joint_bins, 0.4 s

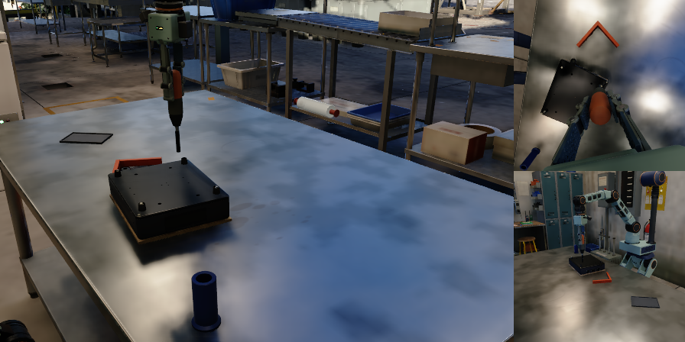R joints 8 37 23 64 -11 80 -111, 618 59 260, 0 4 -100, 84 55 2, 36. Torso joints 281. Base. Camera 85 -1018 532, 54 75 -38, 81 -59 -1

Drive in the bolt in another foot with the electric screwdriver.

135 85 133 188 139 109 139 50 128 128 128 128
